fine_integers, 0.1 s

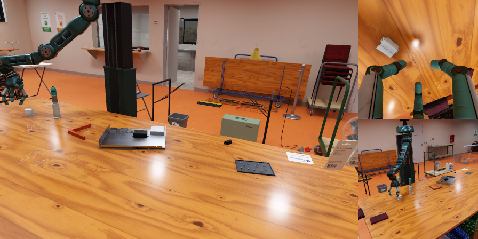R 470 -290 86, 17 -11 -98, 77 -60 20, 62, tips 0 -39 153, 34 20 153, -34 20 152. Base. Camera 892 1332 494, -75 -57 -34, -62 78 5
47020,-28968,8646,26639,12982,1485,6155,0,-3896,15286,3382,1952,15259,-3396,1961,15245,0,0,0

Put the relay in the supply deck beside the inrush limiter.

46791,-28877,8630,28490,8912,1505,6180,0,-3894,15291,3395,2002,15265,-3409,2010,15252,-3,0,-4
